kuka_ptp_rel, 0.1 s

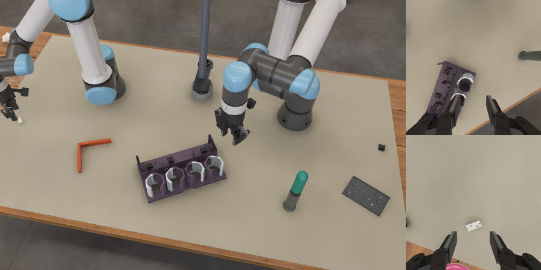R joints -71 0 135 136 90 -5, 312 -730 828, 0 1 -100, 92 40 1, 57. L joints 17 -12 113 101 90 -19, 400 174 1021, 0 0 -100, 59 81 0, 45. Camera 1122 219 2011, -58 -11 -81, -19 98 0

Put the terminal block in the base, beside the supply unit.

R: PTP_REL {A1 0.02, A2 0.56, A3 0.25, A4 0.80, A5 0.04, A6 -3.97}
R: GRIP(46.7)
